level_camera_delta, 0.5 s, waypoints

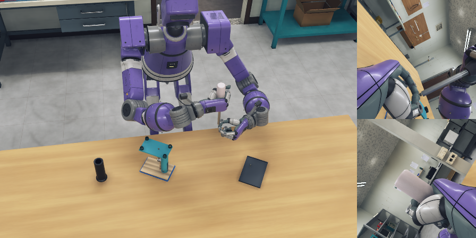R 211 972 1113, 45 -14 88, 89 -5 -46, 0, tips 35 63 103, 20 37 69, 5 36 69, -9 32 63. L 190 1150 1069, -99 -12 8, 9 -9 99, 0, tips 18 -41 106, 20 -53 107, 7 -45 63, -10 -43 56. Base. Camera 1362, 2 72 69, 100 -3 0

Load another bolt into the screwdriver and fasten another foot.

R500500500499500500500t499502499i501509487m501510488r499509492 L499498498499479498500t501493496i501505497m500500500r500500500 B500500500
